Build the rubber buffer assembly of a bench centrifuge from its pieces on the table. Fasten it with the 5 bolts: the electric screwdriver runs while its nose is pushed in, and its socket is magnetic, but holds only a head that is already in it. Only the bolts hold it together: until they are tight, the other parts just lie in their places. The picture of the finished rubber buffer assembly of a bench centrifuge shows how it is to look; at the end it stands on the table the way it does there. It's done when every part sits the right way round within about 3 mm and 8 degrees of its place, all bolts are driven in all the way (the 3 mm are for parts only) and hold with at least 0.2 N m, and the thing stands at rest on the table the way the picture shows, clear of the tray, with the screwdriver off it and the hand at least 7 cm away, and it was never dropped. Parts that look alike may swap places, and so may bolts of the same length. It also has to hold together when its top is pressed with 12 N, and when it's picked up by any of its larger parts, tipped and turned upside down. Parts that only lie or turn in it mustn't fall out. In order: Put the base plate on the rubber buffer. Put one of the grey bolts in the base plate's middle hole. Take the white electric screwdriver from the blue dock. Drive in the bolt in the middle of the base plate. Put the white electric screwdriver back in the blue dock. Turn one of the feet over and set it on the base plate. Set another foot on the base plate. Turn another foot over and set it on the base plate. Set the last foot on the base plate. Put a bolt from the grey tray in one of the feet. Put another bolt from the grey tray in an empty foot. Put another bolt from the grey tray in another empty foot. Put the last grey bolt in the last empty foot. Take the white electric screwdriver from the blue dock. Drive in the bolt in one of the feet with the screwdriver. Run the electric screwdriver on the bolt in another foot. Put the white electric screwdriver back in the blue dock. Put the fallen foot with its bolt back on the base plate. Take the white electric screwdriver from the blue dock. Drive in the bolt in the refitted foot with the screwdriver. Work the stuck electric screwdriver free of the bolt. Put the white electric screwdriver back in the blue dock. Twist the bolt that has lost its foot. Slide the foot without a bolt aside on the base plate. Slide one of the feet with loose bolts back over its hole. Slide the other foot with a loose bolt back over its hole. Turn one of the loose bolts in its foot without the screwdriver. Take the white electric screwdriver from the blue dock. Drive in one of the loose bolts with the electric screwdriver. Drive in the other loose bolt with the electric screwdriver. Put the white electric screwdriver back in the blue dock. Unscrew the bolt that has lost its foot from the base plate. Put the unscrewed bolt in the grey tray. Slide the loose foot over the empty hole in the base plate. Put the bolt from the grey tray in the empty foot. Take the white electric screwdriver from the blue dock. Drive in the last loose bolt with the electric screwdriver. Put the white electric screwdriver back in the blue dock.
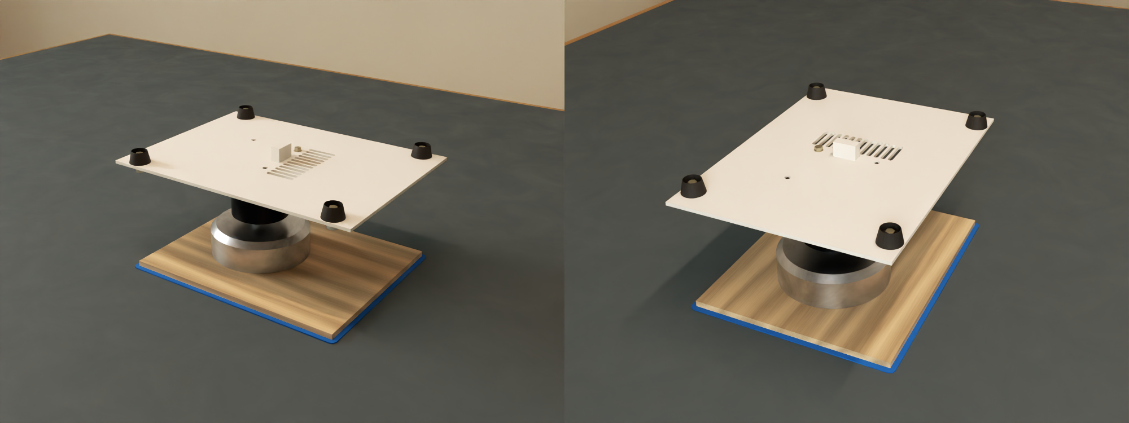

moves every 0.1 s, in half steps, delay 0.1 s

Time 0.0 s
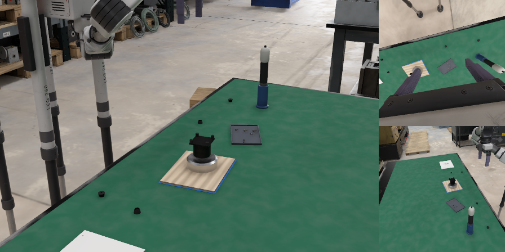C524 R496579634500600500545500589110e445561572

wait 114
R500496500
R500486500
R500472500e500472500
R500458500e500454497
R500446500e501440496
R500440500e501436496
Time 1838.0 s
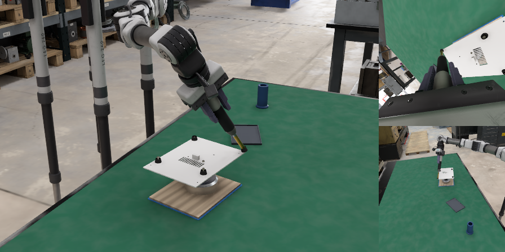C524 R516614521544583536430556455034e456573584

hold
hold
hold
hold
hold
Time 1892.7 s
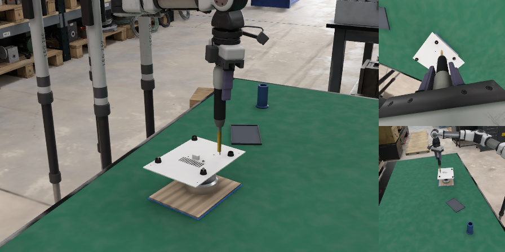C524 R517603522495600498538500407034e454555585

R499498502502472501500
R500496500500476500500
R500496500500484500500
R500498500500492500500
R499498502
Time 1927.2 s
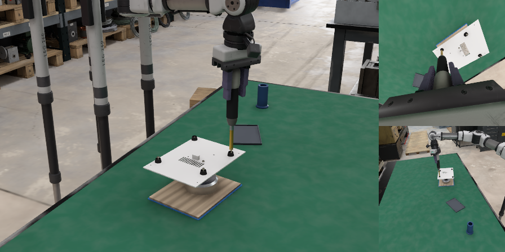C524 R524605527497600505416500446034e459555585

hold
hold
hold
hold
hold
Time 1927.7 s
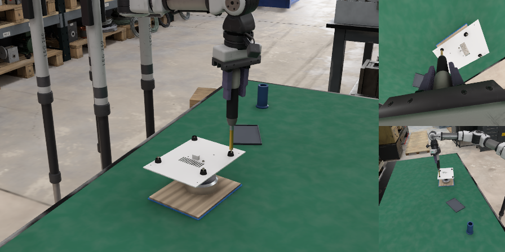C524 R524605527497600505416500446034e459555585

hold
R497498500
hold
hold
R499496502
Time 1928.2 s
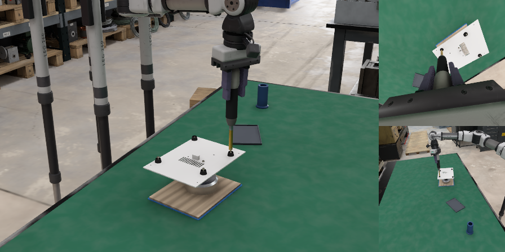C524 R523605527497600505416500446034e459555585

hold
hold
hold
hold
hold
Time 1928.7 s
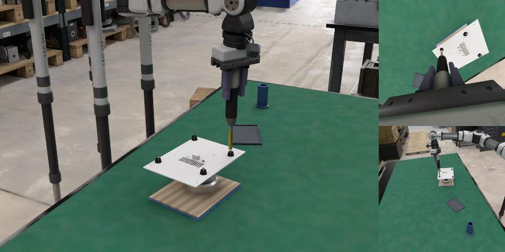C524 R523605527497600505416500446034e458555585

hold
hold
hold
hold
hold
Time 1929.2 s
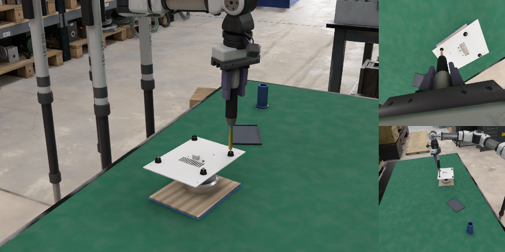C524 R523605527497600505416500446034e458555585

hold
hold
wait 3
R500498500
R503498500
hold
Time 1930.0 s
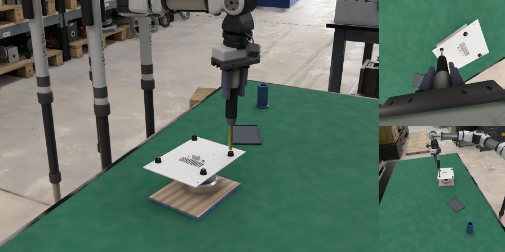C524 R523605527497600505416500446034e459555585

hold
hold
hold
hold
hold
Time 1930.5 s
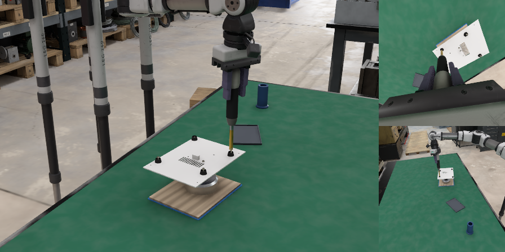C524 R524605527497600505416500446034e459555585

hold
hold
hold
hold
hold
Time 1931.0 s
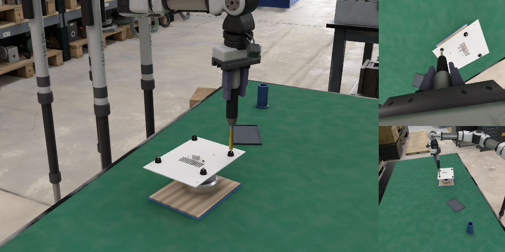C524 R524605527497600505416500446034e459555585

hold
hold
hold
hold
hold
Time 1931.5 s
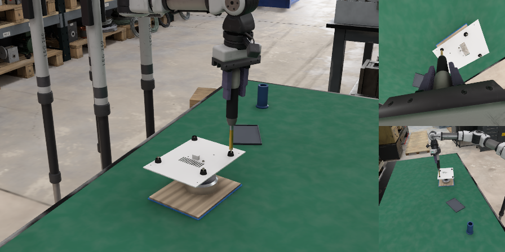C524 R524605527497600505416500446034e459555585

hold
hold
hold
R497498500
hold
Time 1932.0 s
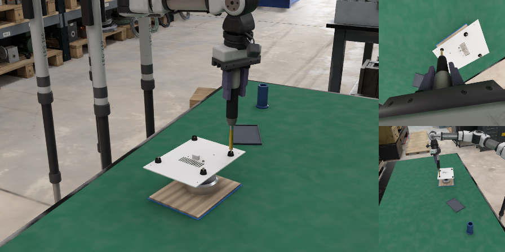C524 R524605527497600505416500446034e459555585

hold
hold
hold
hold
R500498500
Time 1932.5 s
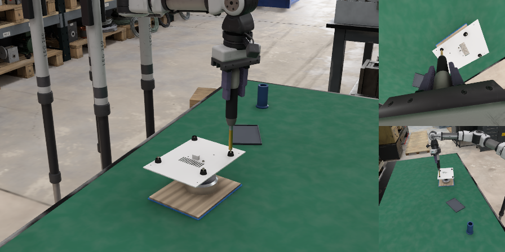C524 R523605527497600505416500446034e459555585

hold
hold
hold
hold
hold
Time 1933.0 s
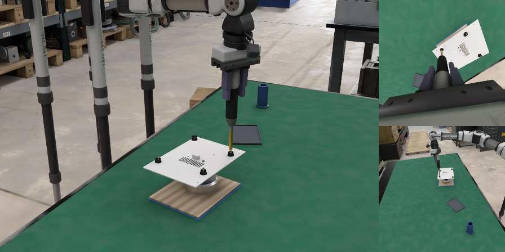C524 R523605527497600505416500446034e459555585

hold
hold
hold
hold
hold
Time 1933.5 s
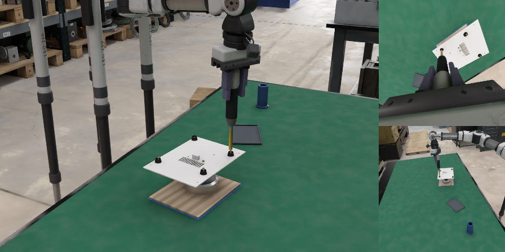C524 R523605527497600505416500446034e459555585

hold
hold
hold
R502498501
hold
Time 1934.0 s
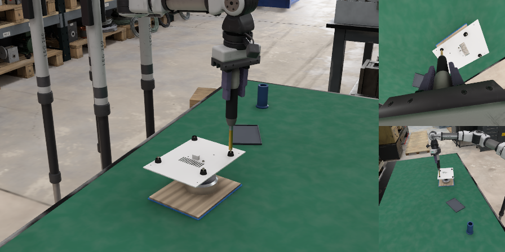C524 R523605527497600505416500446034e459555585

hold
R500496503
hold
hold
hold
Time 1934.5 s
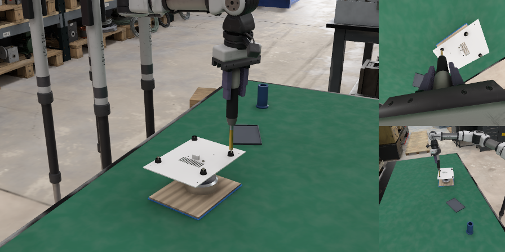C524 R524605527497600505416500446034e459555585

R500498500
hold
hold
hold
hold
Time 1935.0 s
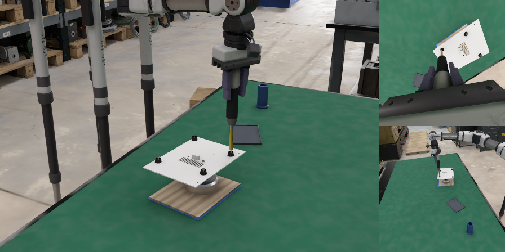C524 R524605527497600505416500446034e459555585

hold
hold
hold
hold
hold
hold
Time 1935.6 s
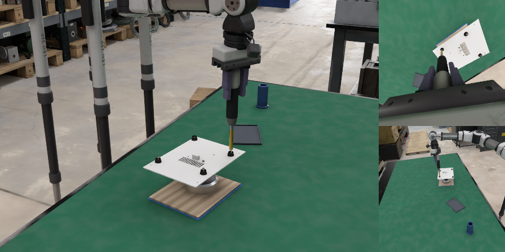C524 R524605527497600505416500446034e459555585

hold
R498498499
R497496498
hold
hold
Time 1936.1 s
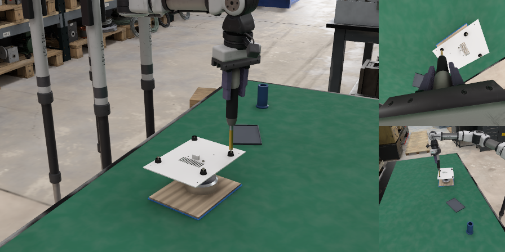C524 R523605527497600505416500446034e459555585

R500498500
hold
hold
hold
hold
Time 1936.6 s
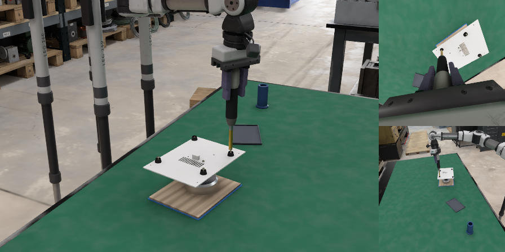C524 R523605527497600505416500446034e459555585

hold
hold
hold
hold
hold
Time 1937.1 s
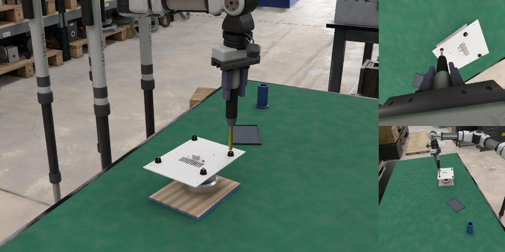C524 R523605527497600505416500446034e459555585

hold
hold
R502500501
hold
R500502500
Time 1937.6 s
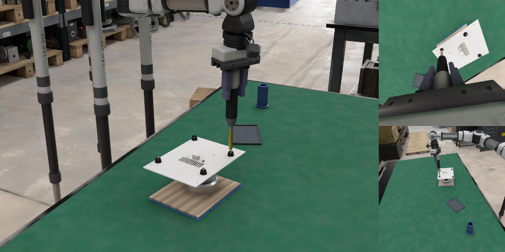C524 R524605527497600505416500446034e459555585

hold
R498502499
R500502500
hold
R499500502
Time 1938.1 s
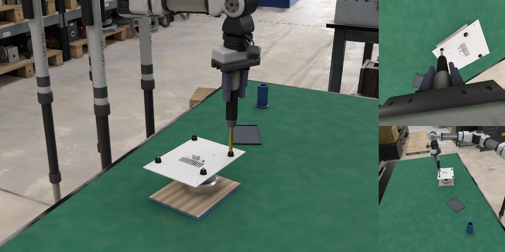C524 R524606527497600505416500446034e459556585

hold
hold
hold
hold
hold
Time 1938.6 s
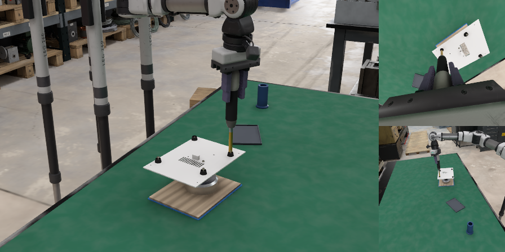C524 R523607527497600505416500446034e458556585

hold
hold
hold
hold
hold
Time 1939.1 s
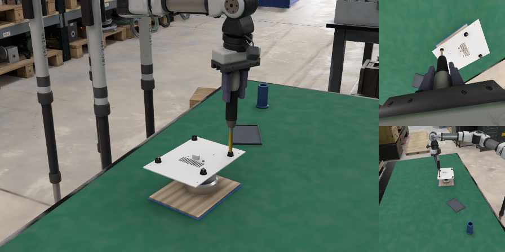C524 R523606527497600505416500446034e458556585

hold
hold
hold
hold
hold
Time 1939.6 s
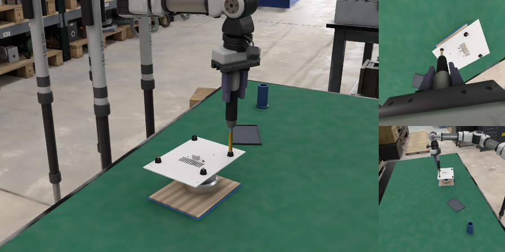C524 R523606527497600505416500446034e458556585

hold
hold
hold
hold
hold
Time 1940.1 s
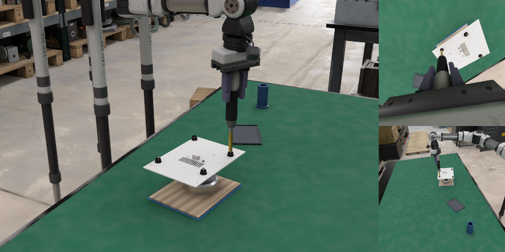C524 R523606527497600505416500446034e458556585

hold
hold
hold
hold
hold
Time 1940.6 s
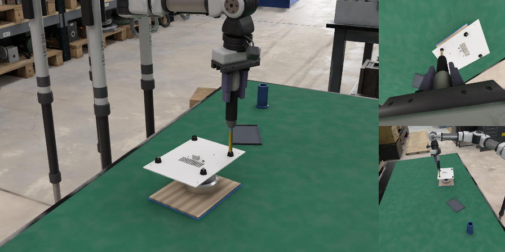C524 R523606527497600505416500446034e458556585

hold
hold
hold
hold
hold
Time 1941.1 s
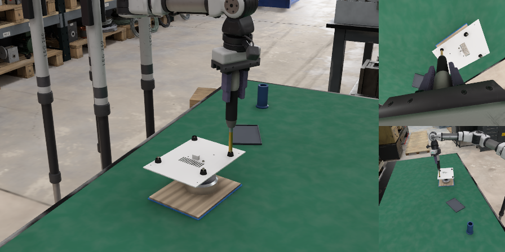C524 R523606527497600505416500446034e458556585

hold
hold
hold
hold
hold
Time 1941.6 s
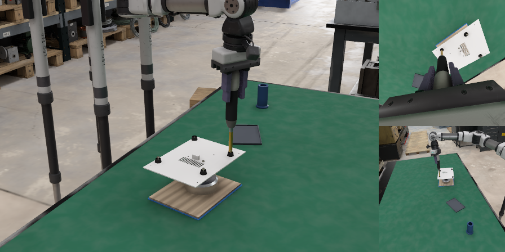C524 R523606527497600505416500446034e458556585

hold
hold
hold
hold
hold
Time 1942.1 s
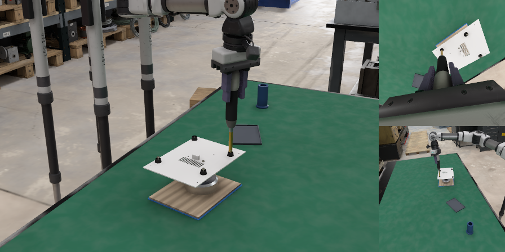C524 R523606527497600505416500446034e458556585

hold
hold
hold
hold
hold
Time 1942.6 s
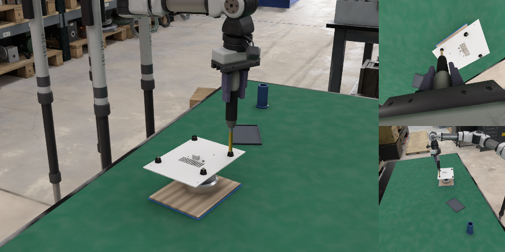C524 R523606527497600505416500446034e458556585

hold
hold
hold
hold
hold
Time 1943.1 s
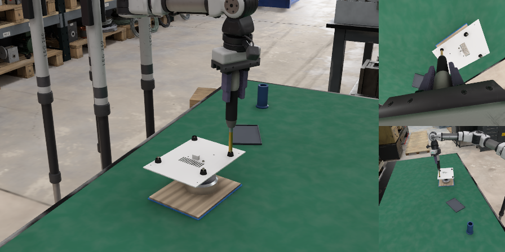C524 R523606527497600505416500446034e458556585

hold
hold
hold
hold
hold
hold
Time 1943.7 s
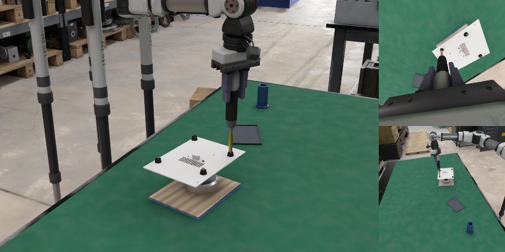C524 R523606527497600505416500446034e458556585

hold
hold
hold
R500498500
R500500500
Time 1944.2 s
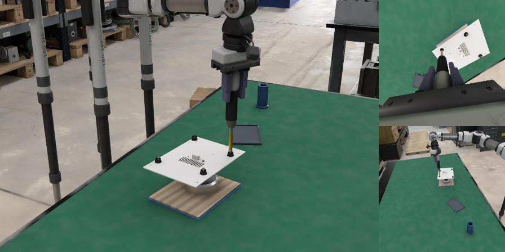C524 R523606527497600505416500446034e458556585

hold
R499500502
R499502502
R500498500
hold
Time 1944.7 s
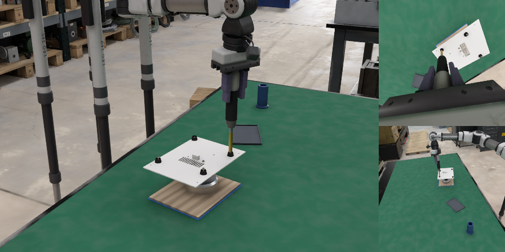C524 R523607527497600505416500446034e458556585

hold
hold
hold
hold
hold
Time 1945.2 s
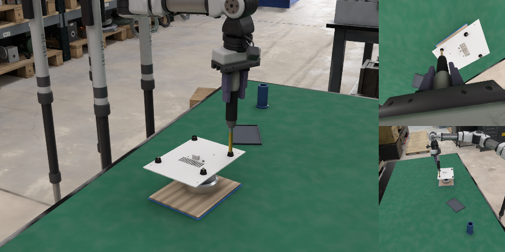C524 R523607527497600505416500446034e458556585

hold
hold
hold
hold
hold
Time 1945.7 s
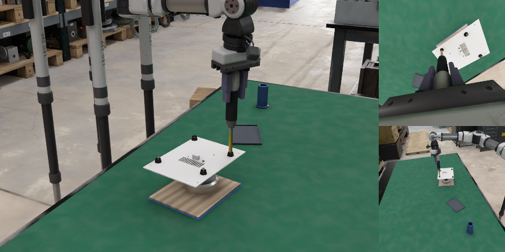C524 R523607527497600505416500446034e458556585

hold
hold
hold
hold
hold
